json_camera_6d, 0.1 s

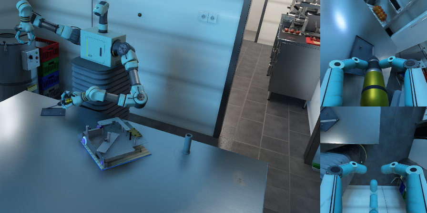R -892 -423 2086, -11 88 46, -65 -41 64, 36, tips 0 -26 133, 23 13 133, -22 13 133. L -622 -24 1987, -93 24 28, -28 -95 -13, 28, tips 0 21 132, 17 -13 132, -22 -9 132. Base. Camera 1025, 11 -88 -46
{"right": {"position": [-0.892, -0.423, 2.086], "rotation": [-0.755, 0.226, -0.615, -0.646, -0.412, 0.642], "gripper": 0.036, "thumb": [0.000, -0.026, 0.133], "index": [0.023, 0.013, 0.133], "middle": [-0.022, 0.013, 0.133]}, "left": {"position": [-0.622, -0.024, 1.987], "rotation": [-0.234, 0.205, -0.950, -0.285, -0.949, -0.135], "gripper": 0.028, "thumb": [0.000, 0.021, 0.132], "index": [0.017, -0.013, 0.132], "middle": [-0.022, -0.009, 0.132]}, "base": [0.000, 0.000, 0.000]}

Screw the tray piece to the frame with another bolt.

{"right": {"position": [-0.892, -0.423, 2.086], "rotation": [-0.755, 0.226, -0.615, -0.646, -0.412, 0.642], "gripper": 0.036, "thumb": [0.000, -0.026, 0.133], "index": [0.023, 0.014, 0.133], "middle": [-0.022, 0.013, 0.133]}, "left": {"position": [-0.624, -0.023, 1.987], "rotation": [-0.238, 0.206, -0.949, -0.286, -0.949, -0.135], "gripper": 0.013, "thumb": [0.000, 0.006, 0.120], "index": [-0.004, 0.001, 0.115], "middle": [0.001, 0.001, 0.115]}, "base": [0.000, 0.000, 0.000]}
